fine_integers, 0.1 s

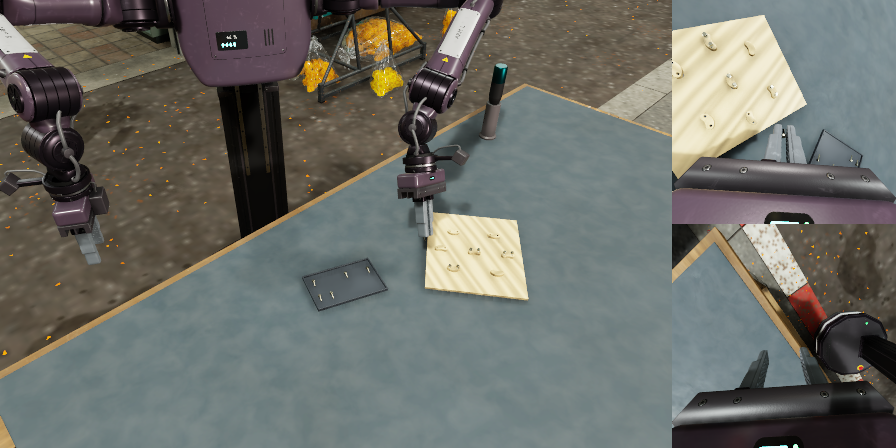R 504 -330 156, 0 0 -100, -100 0 0, 44. L 509 290 73, 51 -3 -86, 51 -79 33, 6. Base. Camera 1271 -79 772, -75 18 -64, 24 97 -1
50354,-33027,15645,-22178,22212,2,4398,50939,28959,7297,27016,9058,7350,611,0,0,0

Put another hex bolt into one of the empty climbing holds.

50390,-33067,15583,-22178,22212,16,4398,50867,33715,7139,26523,10930,4588,0,1,-6,-2
